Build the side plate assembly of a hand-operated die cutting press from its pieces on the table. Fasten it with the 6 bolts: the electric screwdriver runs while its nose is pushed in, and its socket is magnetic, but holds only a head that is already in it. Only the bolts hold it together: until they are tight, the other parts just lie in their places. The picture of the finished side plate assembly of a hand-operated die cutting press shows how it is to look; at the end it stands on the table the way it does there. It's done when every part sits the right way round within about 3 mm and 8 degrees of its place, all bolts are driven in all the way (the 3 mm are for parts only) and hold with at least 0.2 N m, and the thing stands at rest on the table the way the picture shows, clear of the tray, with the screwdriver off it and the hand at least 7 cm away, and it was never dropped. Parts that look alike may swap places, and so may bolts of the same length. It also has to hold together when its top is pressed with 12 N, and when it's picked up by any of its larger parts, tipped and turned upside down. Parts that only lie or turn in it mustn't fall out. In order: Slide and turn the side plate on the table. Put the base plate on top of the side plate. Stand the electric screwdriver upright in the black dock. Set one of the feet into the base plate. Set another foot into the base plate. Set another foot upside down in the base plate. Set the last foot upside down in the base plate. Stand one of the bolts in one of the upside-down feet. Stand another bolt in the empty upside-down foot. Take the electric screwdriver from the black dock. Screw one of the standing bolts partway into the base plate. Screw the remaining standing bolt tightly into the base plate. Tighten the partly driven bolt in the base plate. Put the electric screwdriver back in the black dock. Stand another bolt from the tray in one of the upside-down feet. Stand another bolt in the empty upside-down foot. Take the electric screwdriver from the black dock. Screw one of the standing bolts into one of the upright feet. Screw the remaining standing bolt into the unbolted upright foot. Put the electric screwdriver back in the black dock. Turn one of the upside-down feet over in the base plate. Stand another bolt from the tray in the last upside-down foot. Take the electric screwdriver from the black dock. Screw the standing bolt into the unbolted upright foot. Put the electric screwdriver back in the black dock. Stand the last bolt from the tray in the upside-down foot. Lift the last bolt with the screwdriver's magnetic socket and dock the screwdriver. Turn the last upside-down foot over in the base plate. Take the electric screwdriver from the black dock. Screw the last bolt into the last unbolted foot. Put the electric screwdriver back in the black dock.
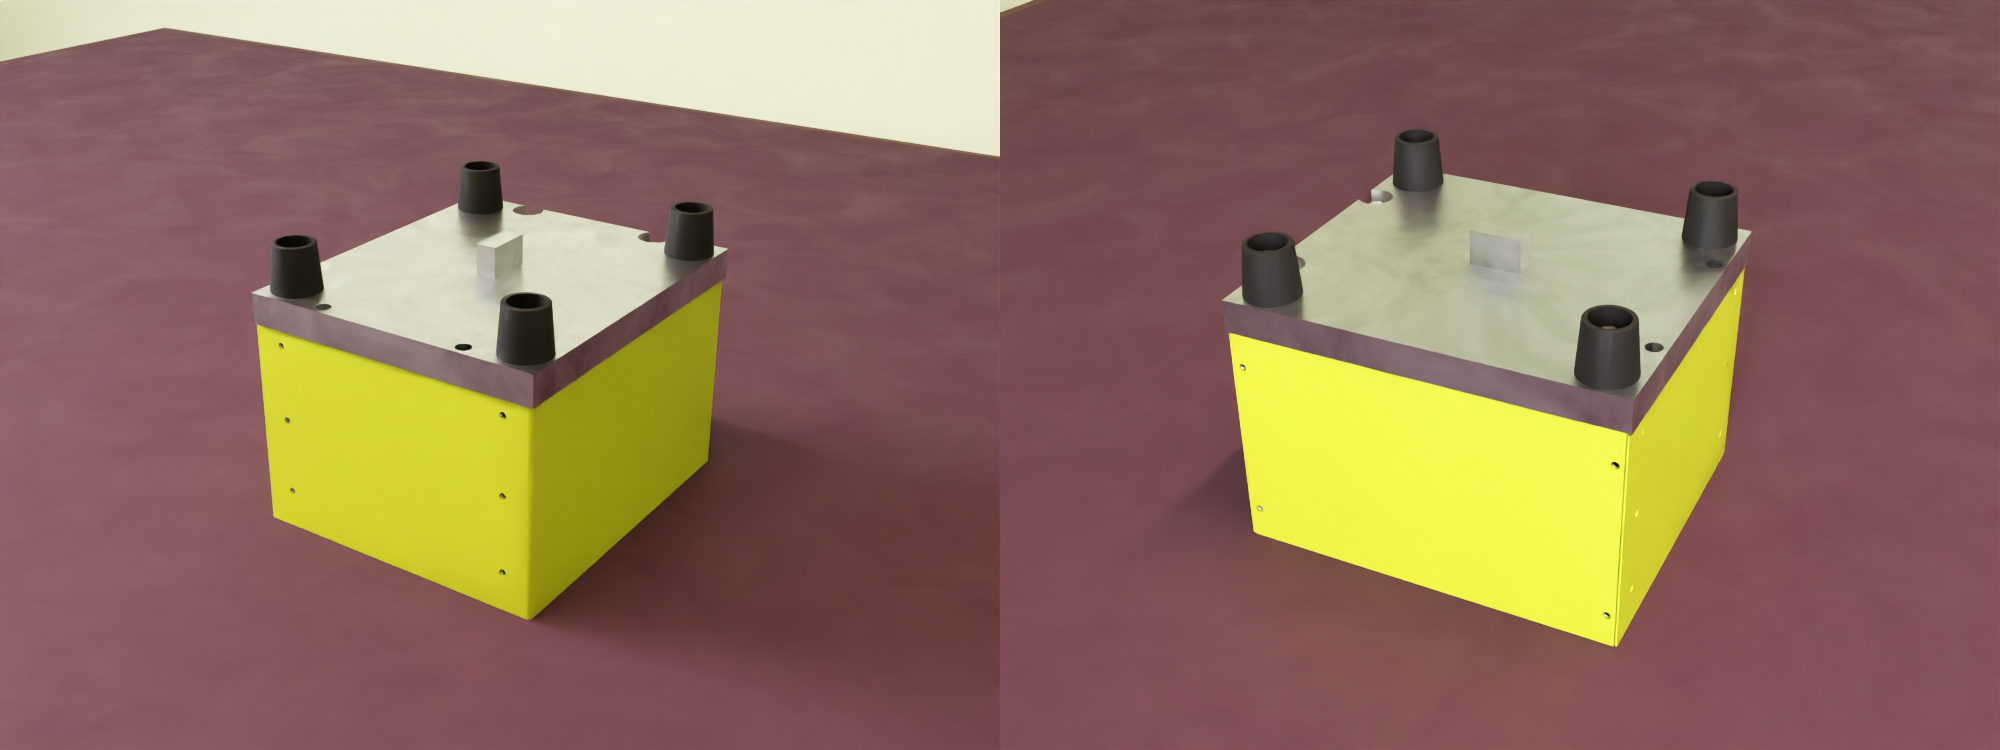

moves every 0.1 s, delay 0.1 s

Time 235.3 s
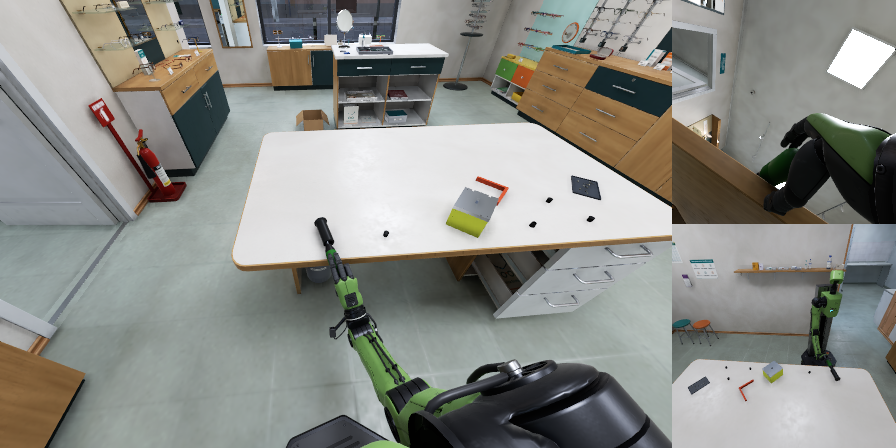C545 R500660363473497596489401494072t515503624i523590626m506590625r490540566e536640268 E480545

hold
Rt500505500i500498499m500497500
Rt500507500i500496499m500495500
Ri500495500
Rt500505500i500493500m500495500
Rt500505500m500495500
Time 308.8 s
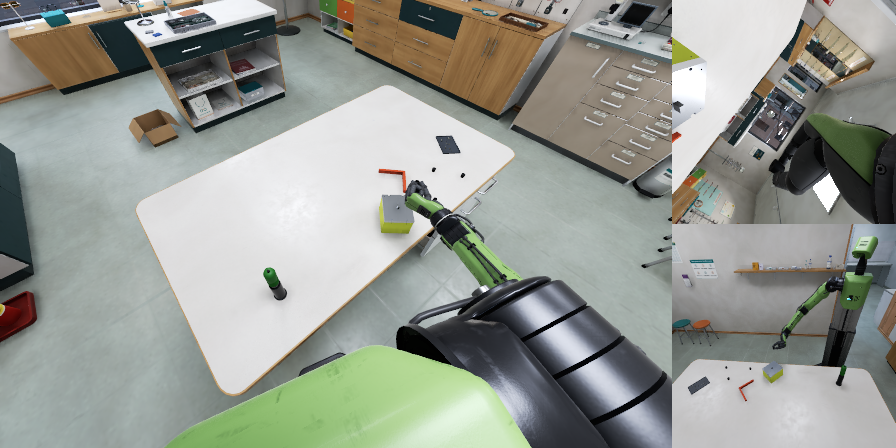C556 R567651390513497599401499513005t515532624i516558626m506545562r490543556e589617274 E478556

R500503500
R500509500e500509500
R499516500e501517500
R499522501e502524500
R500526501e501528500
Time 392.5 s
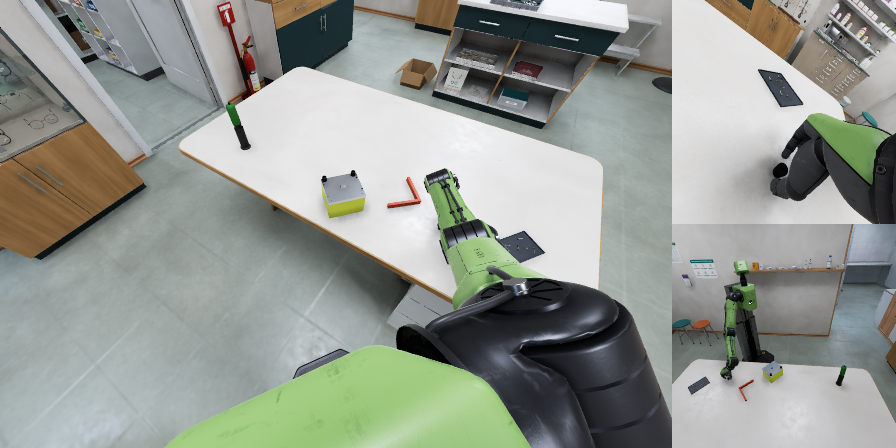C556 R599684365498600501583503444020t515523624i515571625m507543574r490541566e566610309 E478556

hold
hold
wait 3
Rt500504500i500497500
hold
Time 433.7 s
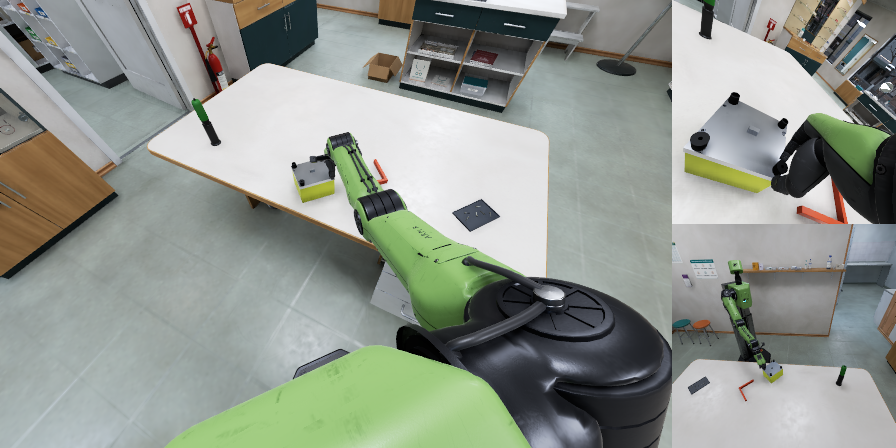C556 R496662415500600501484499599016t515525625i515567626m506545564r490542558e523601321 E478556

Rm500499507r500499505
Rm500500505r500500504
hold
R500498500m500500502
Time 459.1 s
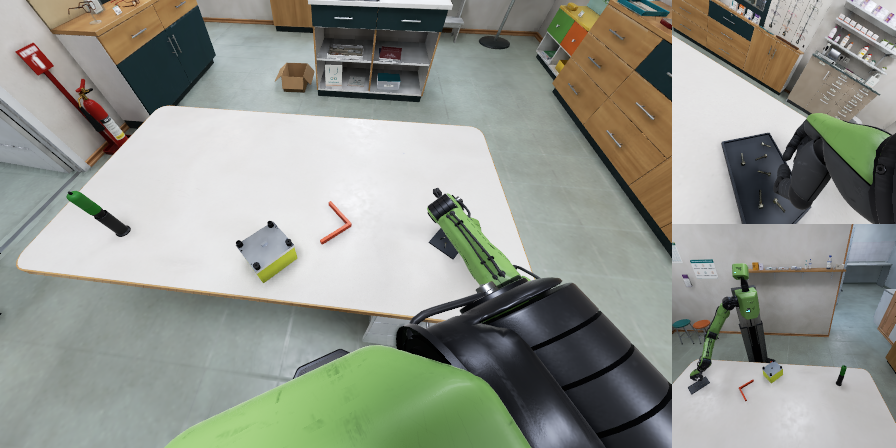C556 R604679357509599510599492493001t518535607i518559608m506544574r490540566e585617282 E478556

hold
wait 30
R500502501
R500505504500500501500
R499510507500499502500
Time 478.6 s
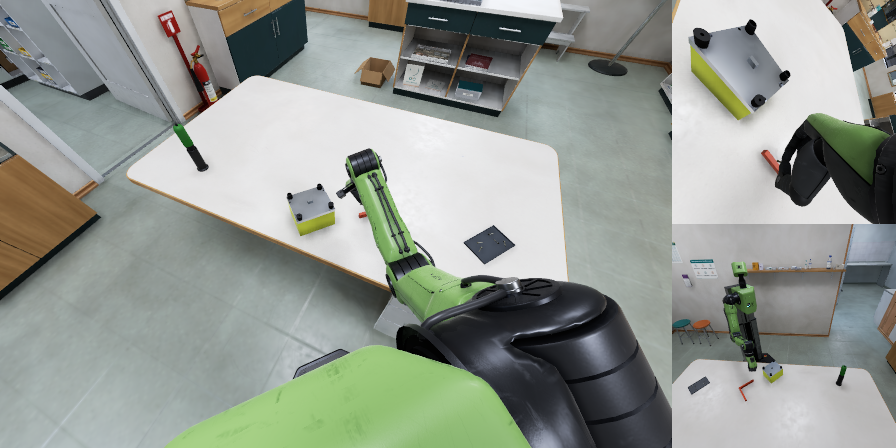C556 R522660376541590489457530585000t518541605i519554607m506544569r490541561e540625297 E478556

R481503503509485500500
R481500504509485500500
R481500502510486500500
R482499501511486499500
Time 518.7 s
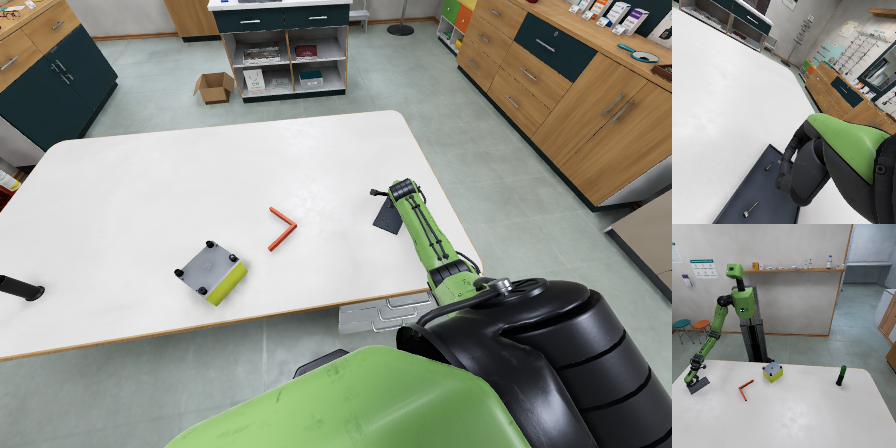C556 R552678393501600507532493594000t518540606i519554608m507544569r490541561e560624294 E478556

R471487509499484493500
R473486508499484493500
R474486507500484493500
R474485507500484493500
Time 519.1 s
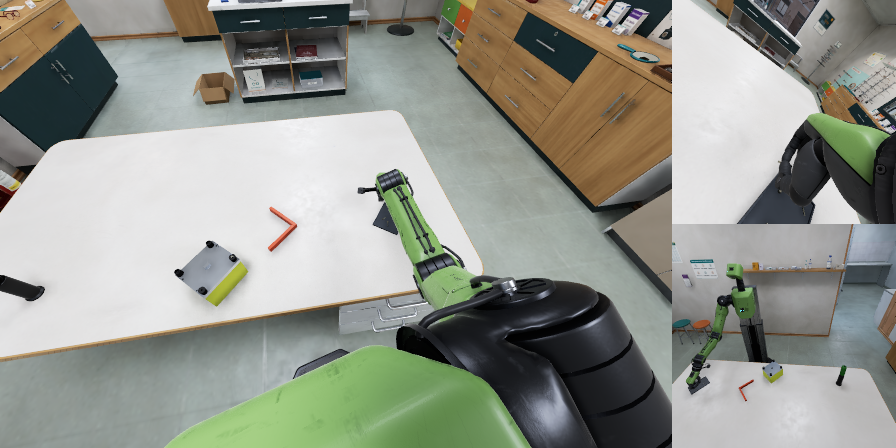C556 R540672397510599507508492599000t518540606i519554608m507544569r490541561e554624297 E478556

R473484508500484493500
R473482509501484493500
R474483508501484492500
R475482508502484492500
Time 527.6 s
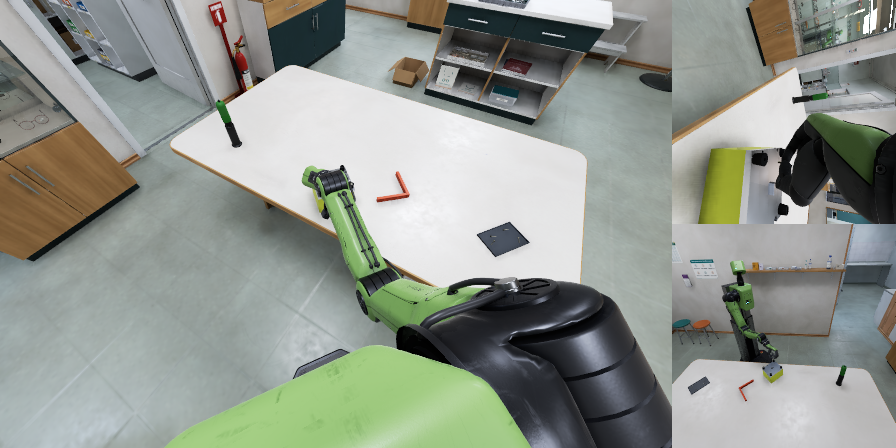C556 R489655395530574560411499546000t517540606i519553607m507544569r490541561e524628291 E478556

R500505497
R500507496500499500500
R500508496
R500507497
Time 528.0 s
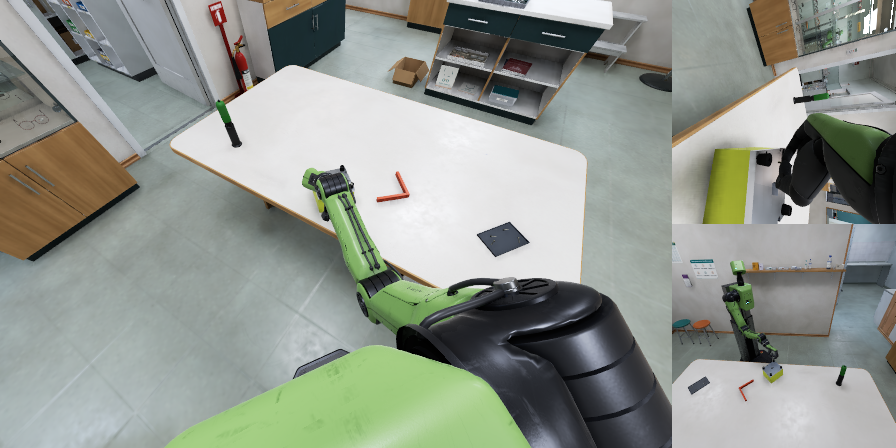C556 R489657394530574560411499546000t517540606i519553607m507544569r490541561e524629290 E478556

R500506498
R500505500
hold
hold
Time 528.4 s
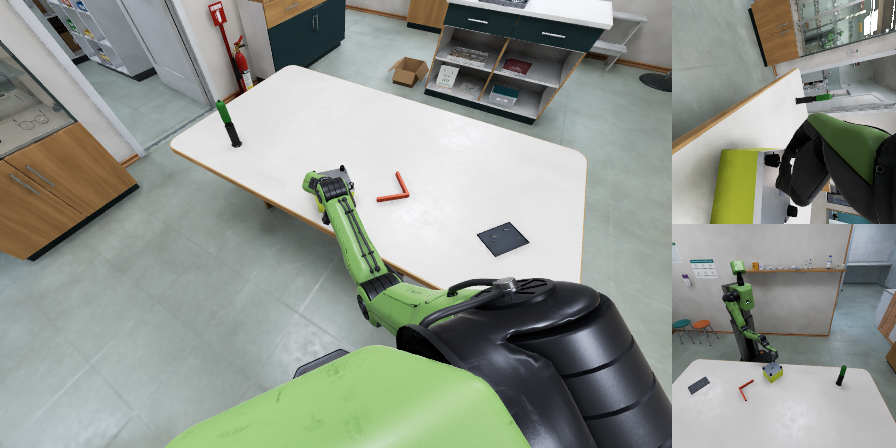C556 R489660393530574560411499546000t517540606i519553607m507544569r490541561e525629289 E478556

R500500501
hold
R500500500t501501499
hold
hold
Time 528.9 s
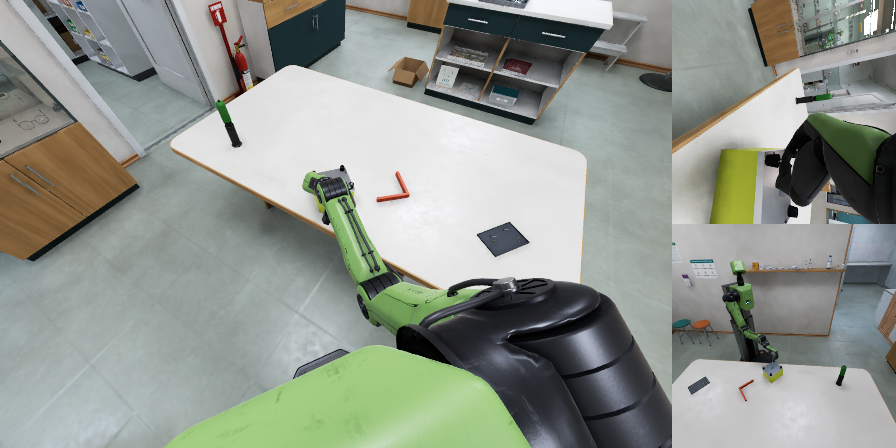C556 R489660393530574560411499546000t518540606i519553607m507544569r490541561e525629289 E478556

Rt500501500
hold
hold
hold
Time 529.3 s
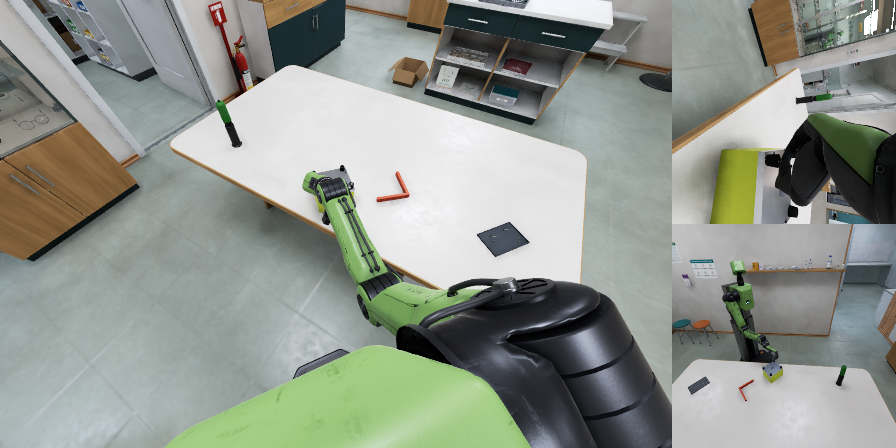C556 R489660393530574560411499546000t518540606i519553607m507544569r490541561e525629289 E478556

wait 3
R499500501
R499501503
R499502504
R499502504
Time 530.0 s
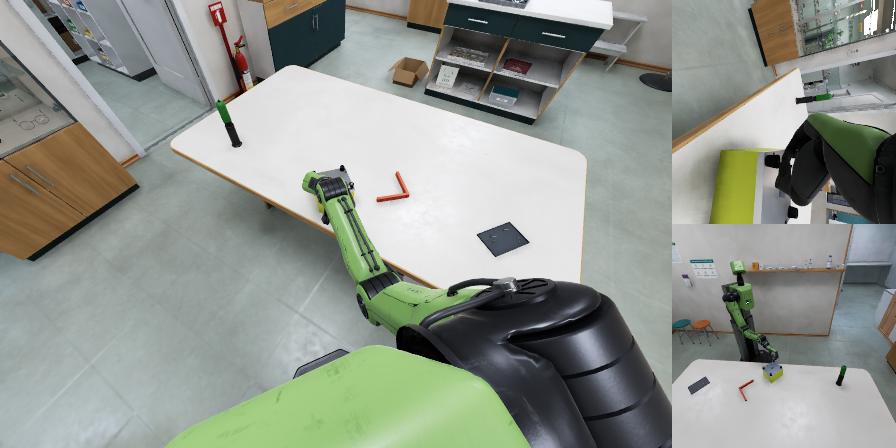C556 R488660394530574560411499546000t518540606i519553607m507544569r490541561e524629289 E478556

R499501503501499499500
R500500501504497497500
R500500499507495496500
R499500499509495496500
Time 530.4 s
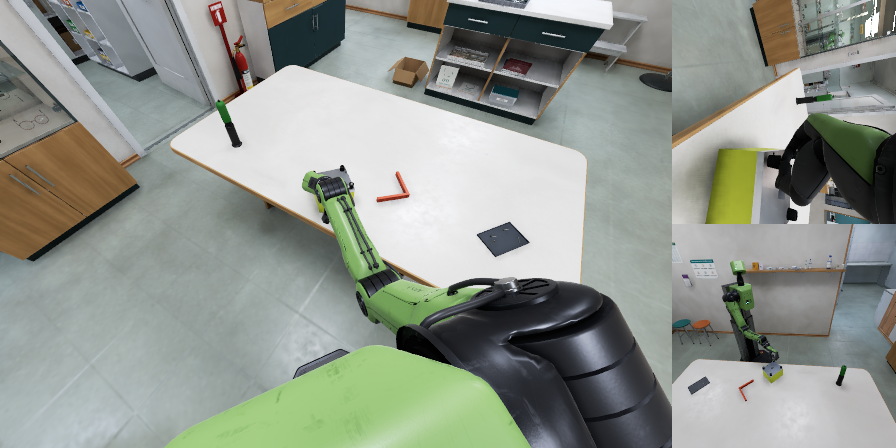C556 R488661395530572562410500544000t518540606i519553607m507544569r490541561e524628290 E478556

R499501499510495496500
R499500499510495496500
R500500498510495496500
R500500498510496496500
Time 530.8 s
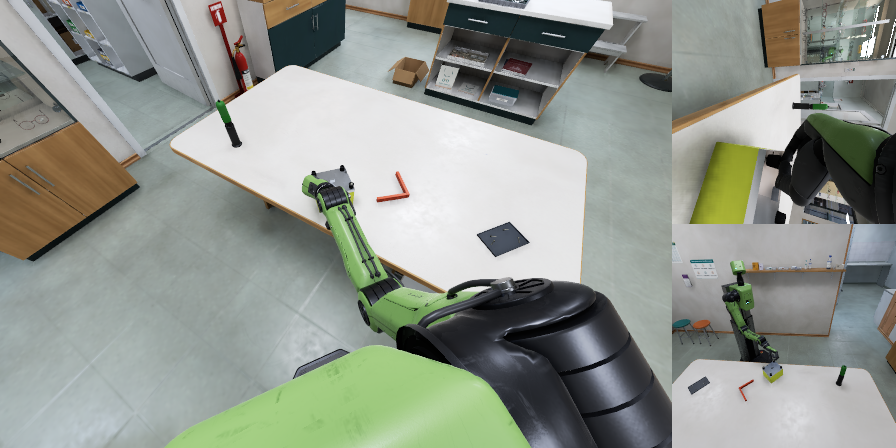C556 R488661395529561574407500537000t518540606i519553607m507544569r490541561e525631286 E478556

R499501498510496497500
R499501498510497497500
R499501498510497497500
R500501497510497496500
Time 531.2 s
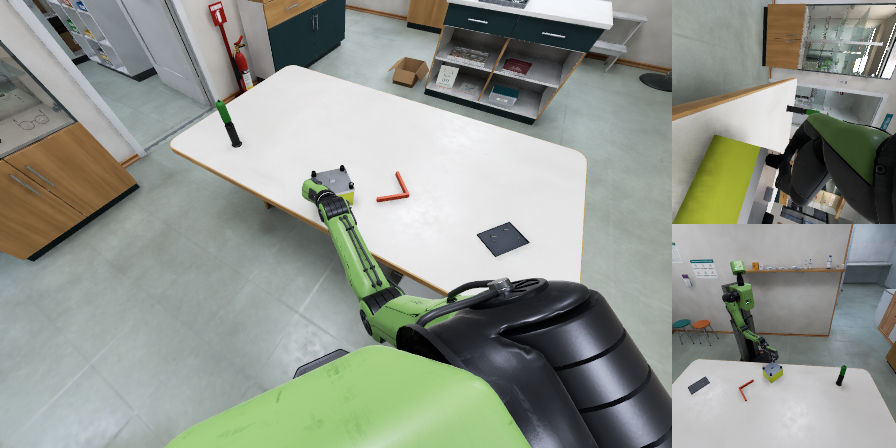C556 R488660395527548583405500531000t518540606i519553607m507544569r490541561e526632281 E478556

R500501497510497497500
R499502498510498497500
R499502498508498497500
R500501499505499498500
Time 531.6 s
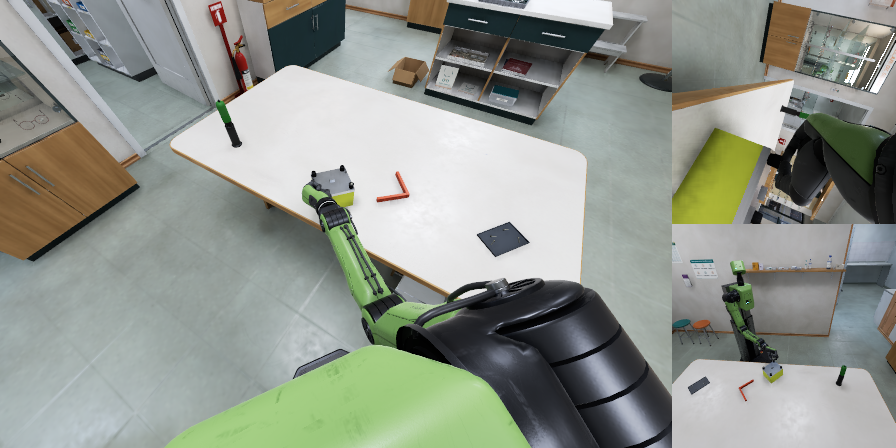C556 R487660394526534591404500528000t518541606i519553607m507544569r490541561e527633278 E478556

hold
hold
hold
hold
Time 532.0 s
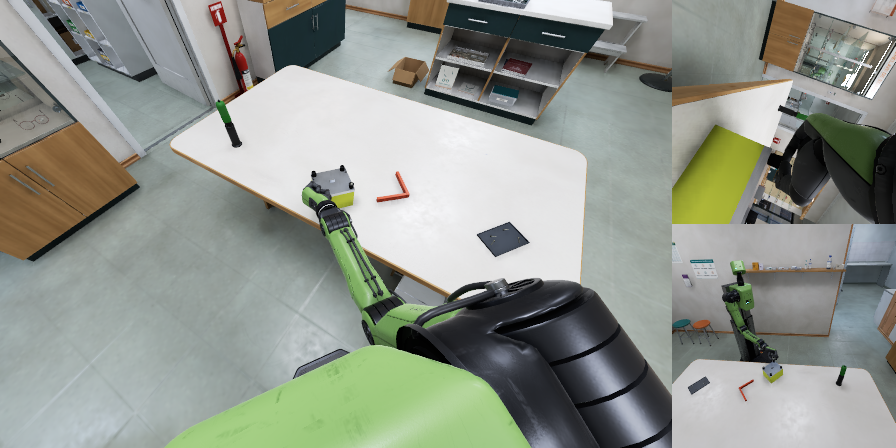C556 R487660394526529592404500527000t518541606i519553607m507544569r490541561e527634277 E478556

hold
hold
hold
hold
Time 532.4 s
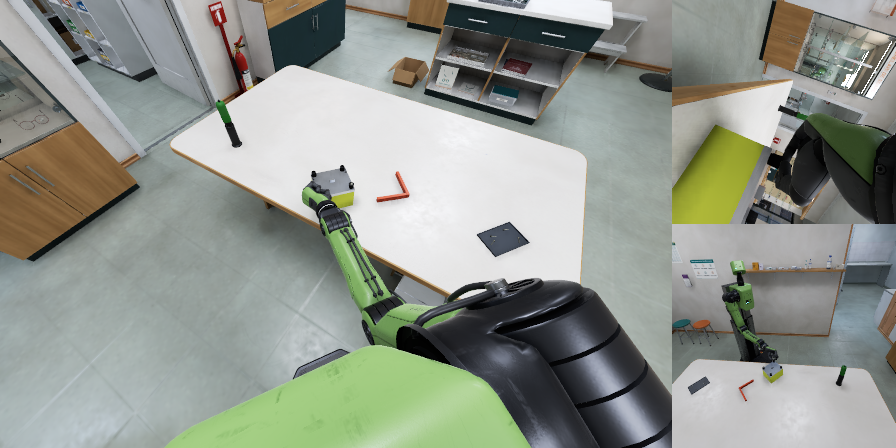C556 R487660394526529592404500527000t518541606i519553607m507544569r490541561e527634277 E478556

hold
hold
hold
hold
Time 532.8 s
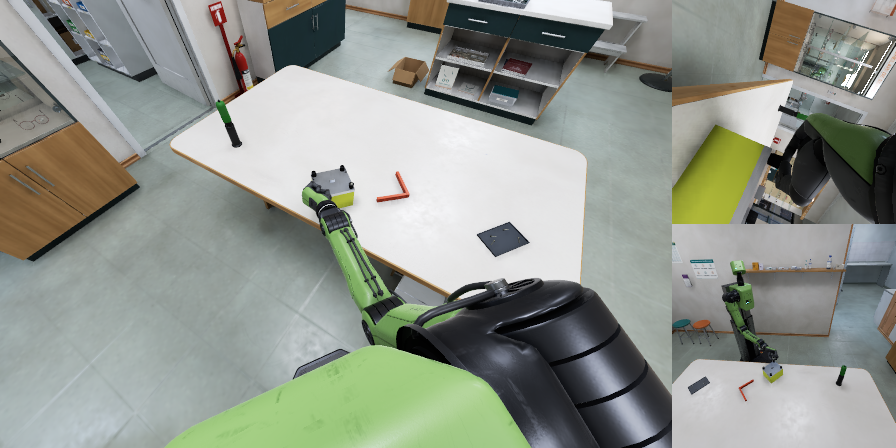C556 R487660394526529592404500527000t518541606i519553607m507544569r490541561e527634277 E478556

hold
Rt500499500i500501500
Rt500498500i500502500
Rt500496500i500504500
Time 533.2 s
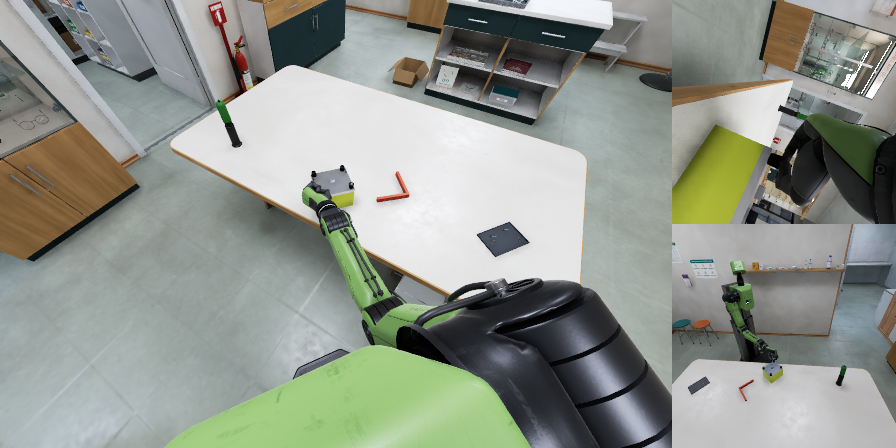C556 R487660394526529592404500527000t518540606i519554607m507544569r490541561e527634277 E478556

Rt500495501i499505500
Rt501492501i499508500m500500502r500500502
Rt500493500i498507500r500499503
Rt500495500i499504500m500500502r500499503
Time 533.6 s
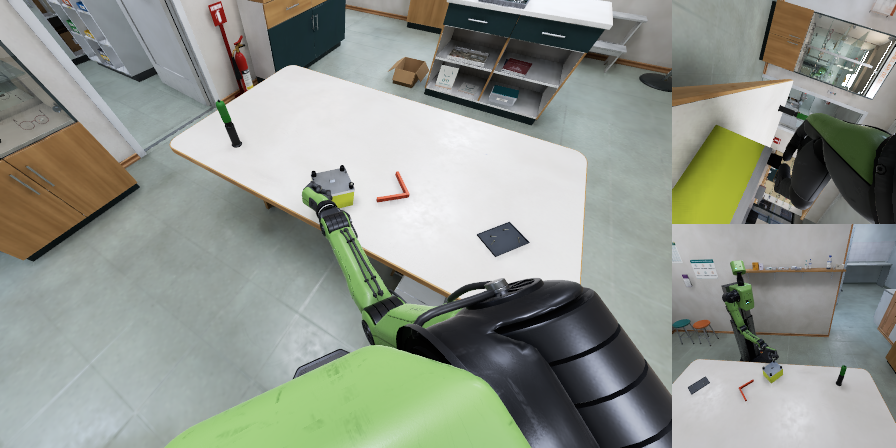C556 R487660394526529592404500527001t517535606i518559607m507544569r490541562e527634277 E478556

Ri500500501m499500503r500500502
Ri500499500m499500503r500500502
R500499502501500500500t500502499m500500501r500500499
R501498505503500499500t500501500m500500501r500500501
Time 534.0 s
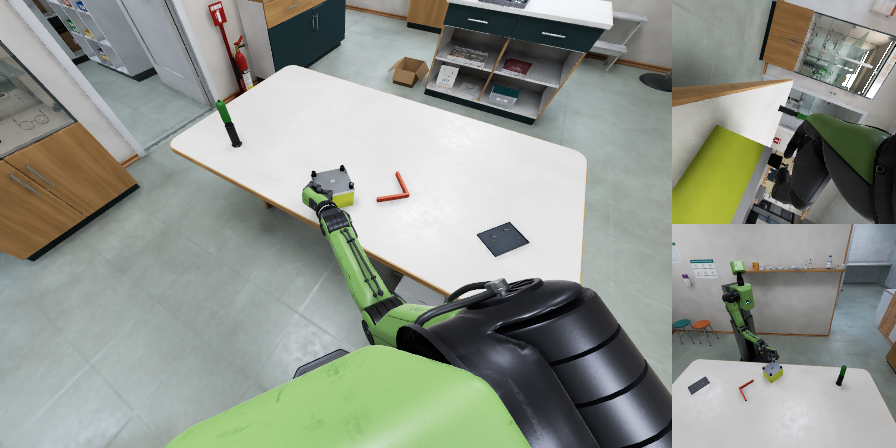C556 R487660394526529592404500527008t517530606i518563608m506543573r490540565e527634277 E478556

R502498508506500499500m500500501
R503498510507500498500t500499501
R503499509506500498500
R502499506505500499500
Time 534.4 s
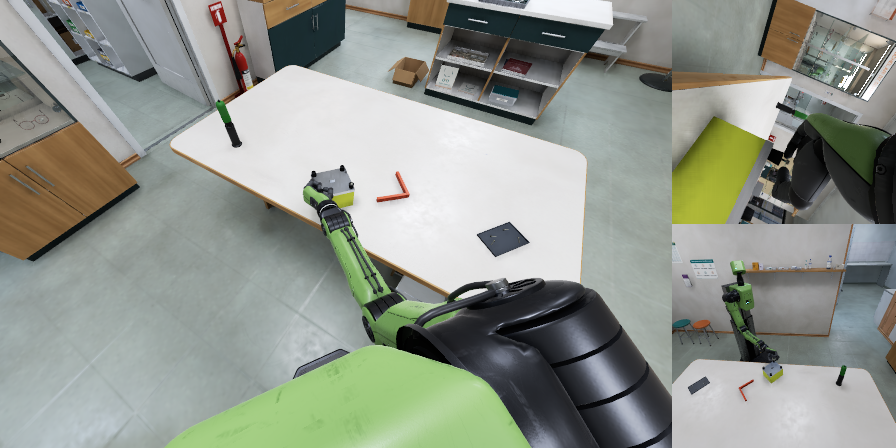C556 R488659397526522594404500526007t517531606i518563608m506543574r490540566e527633280 E478556

R500499503
R500499501
hold
Rt500503500i500497500
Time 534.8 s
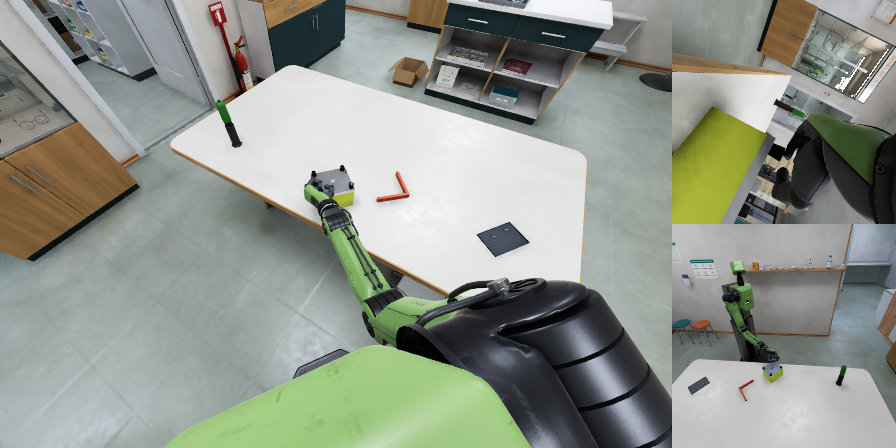C556 R489659399526518595404500526007t517531607i518563608m506543574r490540566e527633281 E478556

Rt500505500i500495500
hold
Ri500495500
Rt500502500i500495500
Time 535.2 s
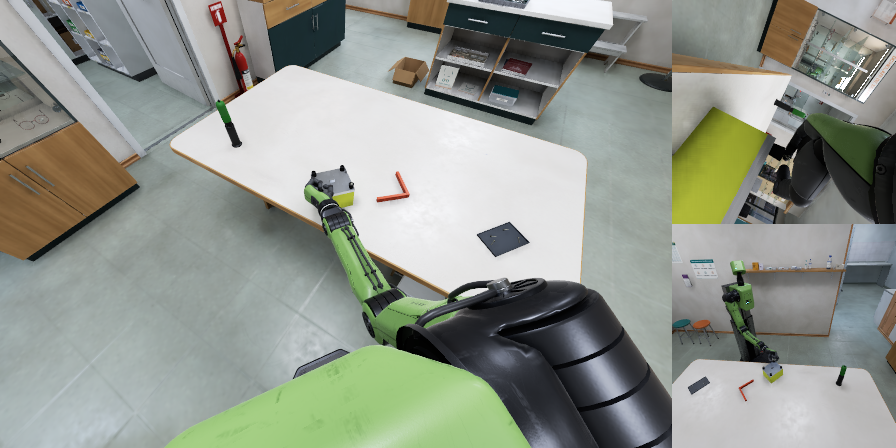C556 R489659399526518595404500526001t517535607i518558608m506543574r490540566e527633281 E478556

Ri501495500
Rt500502500i501495500
Rt500503500
hold
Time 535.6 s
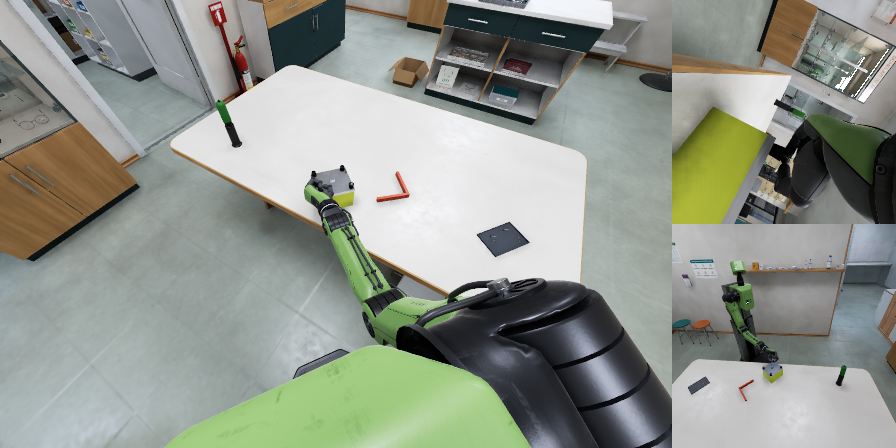C556 R489659399526518595404500526000t517537607i519553608m506543574r490540566e527633281 E478556

Rt500504500
Rt500502499
R499500498i500497498m500500499r500500499
R499500497m500500497r500500497
R499500496
R499500497t501502499m500500497r500500497
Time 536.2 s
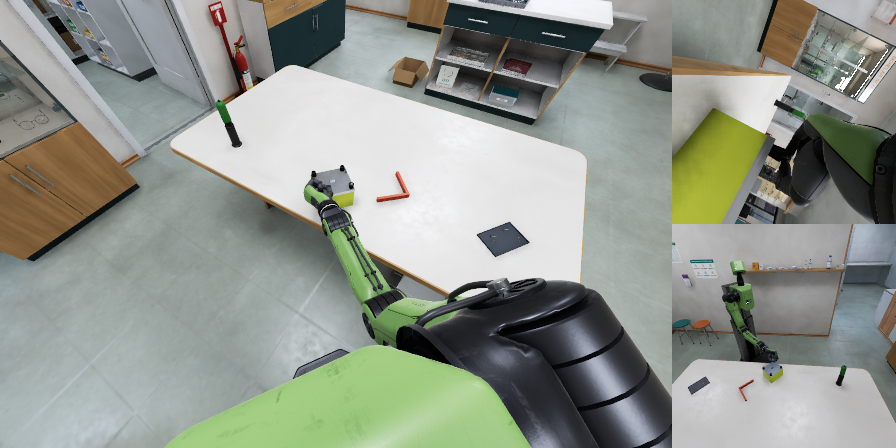C556 R489659398526518595404500526000t517539607i519551608m506543573r490540565e527633280 E478556

R499500497
hold
R500501498500500499500
Rt500502499
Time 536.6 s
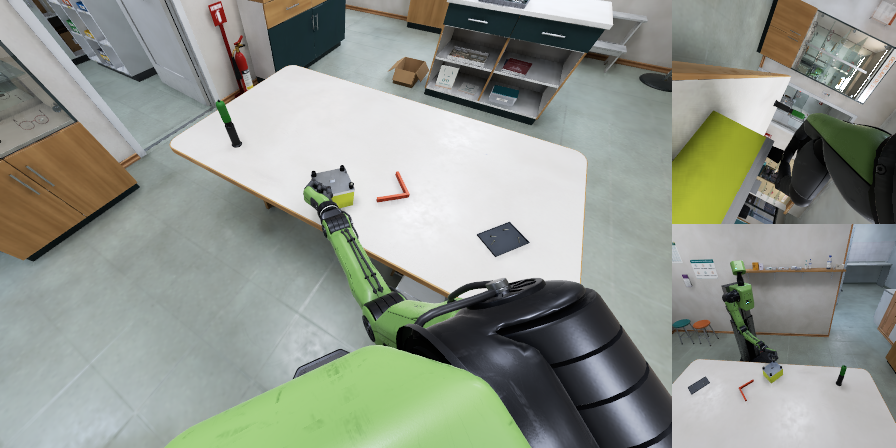C556 R488659397526518595403500526000t518539606i519551608m506543570r490540562e527633279 E478556

R499500499500500500500
R499499499
hold
hold
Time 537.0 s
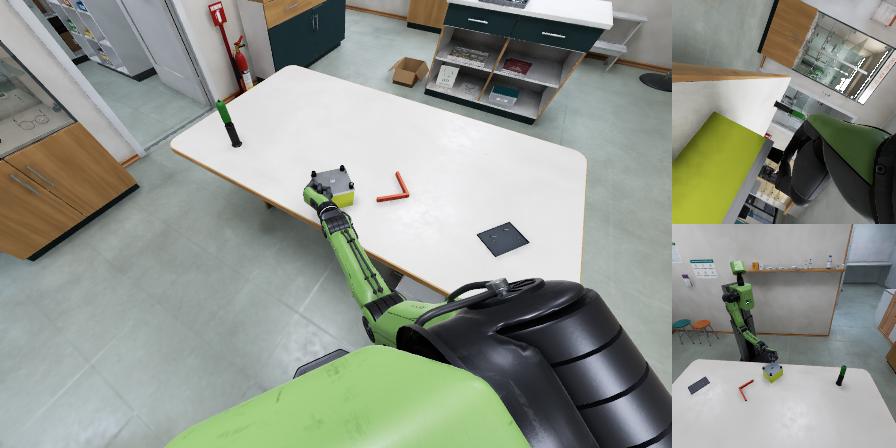C556 R488659397526518595403500526000t517539606i519551608m506543570r490540562e527633279 E478556

hold
R499500500r500501499
hold
hold
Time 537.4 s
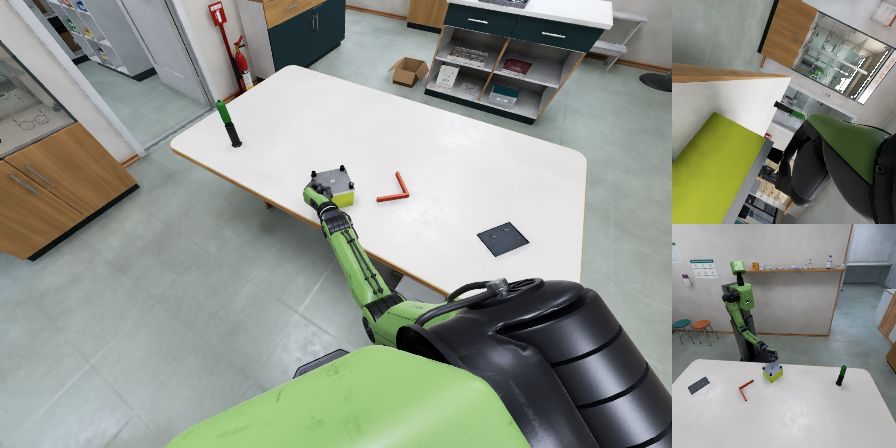C556 R488659396526518595403500526000t517539606i519551608m506543570r490541562e527633279 E478556

hold
hold
R501498500
R501495500
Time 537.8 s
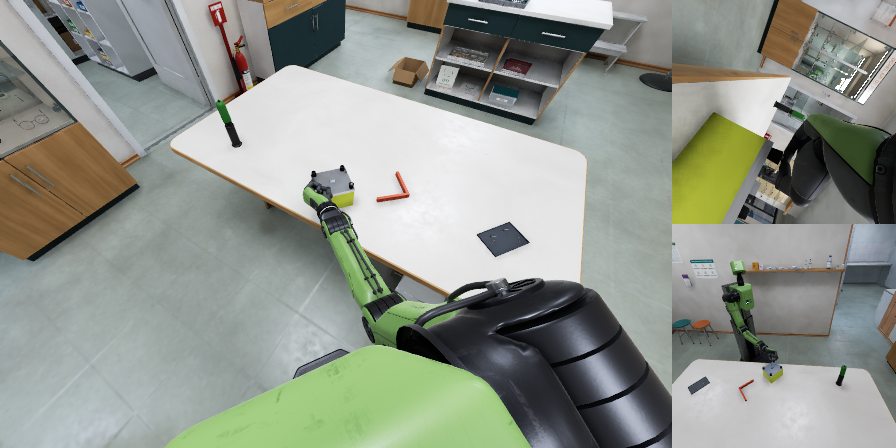C556 R488659397526518595403500526000t517539606i519551608m506543570r490541561e527633279 E478556

R501492500498500501500
R500491500494501502500
R499492500490501503500
R499493499487502504500
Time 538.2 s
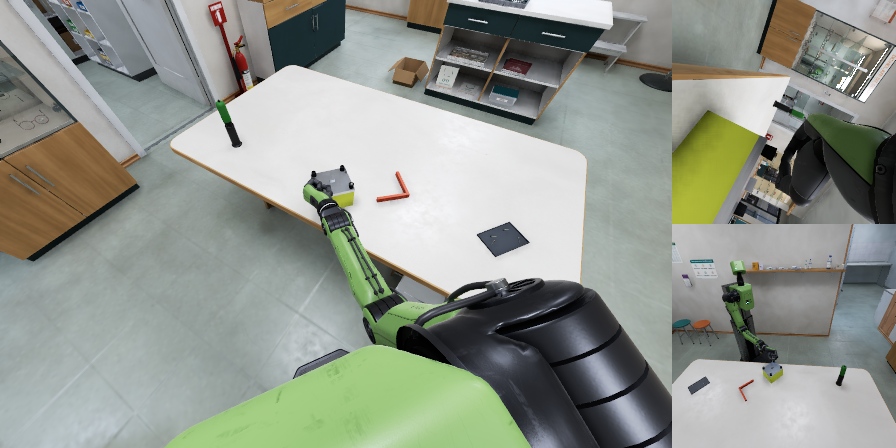C556 R488656396526522594404500526000t517540606i519550607m506543570r490541561e527633278 E478556

R499493498484503505500
R499494497483504505500
R499494497483504505500
R499494497483505506500
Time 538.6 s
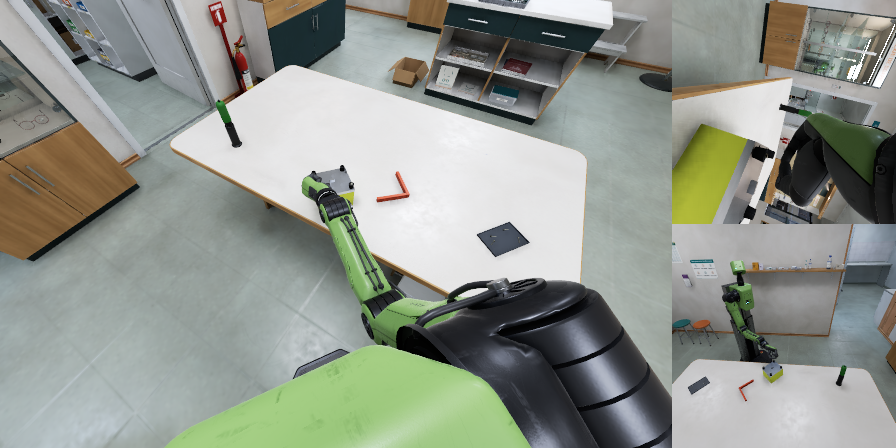C556 R488654395527543586405500530000t517540606i519550607m506543570r490541561e527633281 E478556

R500494497484506506500
R500494497485507506500
R500495497486507506500
R500495498489506505500
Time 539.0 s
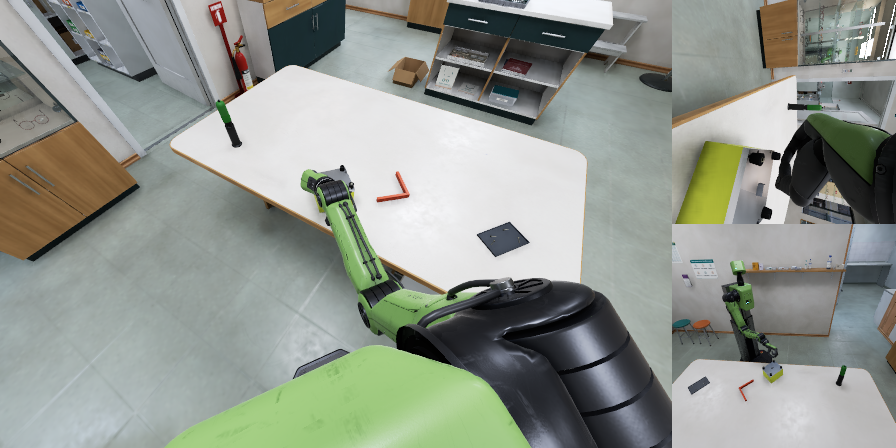C556 R488653393529565571408500538000t517540606i519550607m506543570r490541561e525630286 E478556

R500497499492504503500
R500498500496503502500
hold
hold
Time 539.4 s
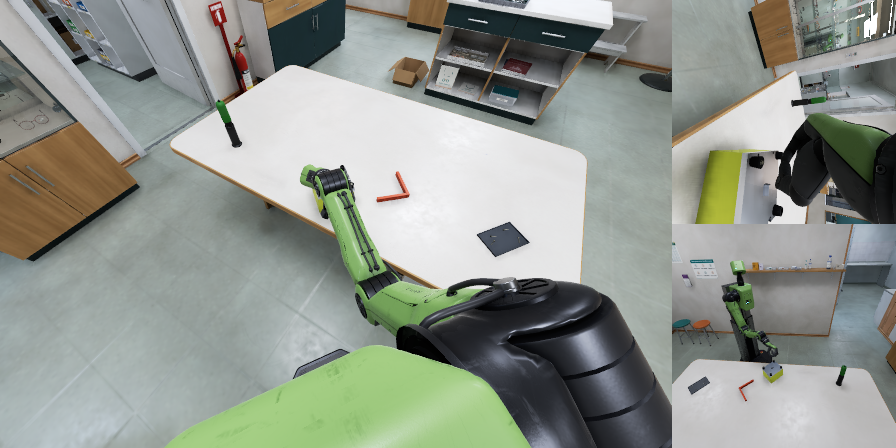C556 R488652392530574560411500545000t517540606i519550607m506543570r490541561e524629289 E478556

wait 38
Rt500501500i500500501
Rt500495507i498508510m500500508
Rt499480516i498526518m499503527r500499502
Rt498460517i501545515m499534550r500499503
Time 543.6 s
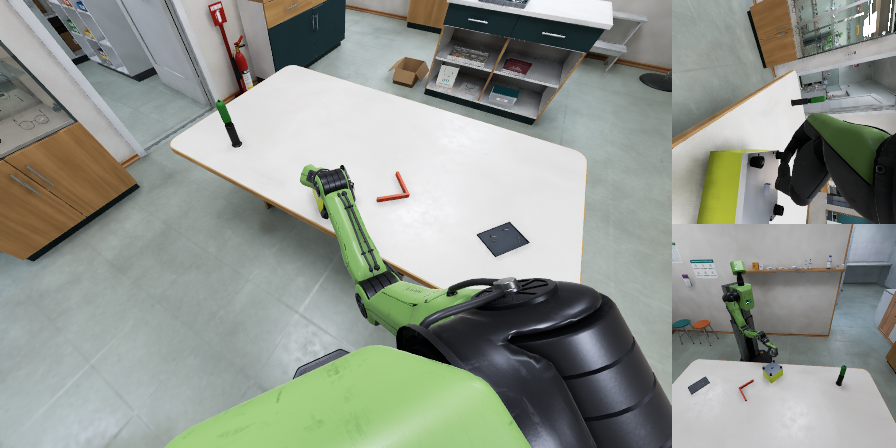C556 R488652392530574560411499545000t517537611i518555615m506543575r490541561e524629289 E478556

Rt497460510i505542506m500557545r500499504
Rt500469501i505528499m501552524r500500503
Rt500485498i504511498
Rt500493498i502504499m501514499
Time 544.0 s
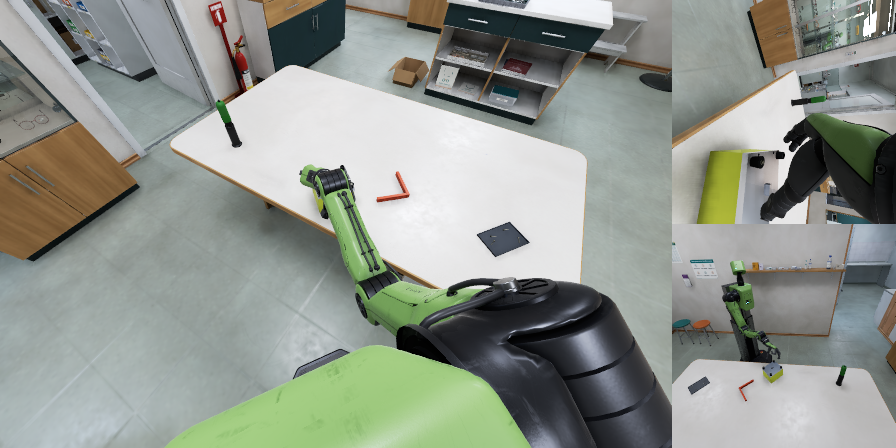C556 R488652392530574560411499545093t516492624i522604625m506597626r490540566e524629289 E478556

hold
Rm500505500
hold
hold
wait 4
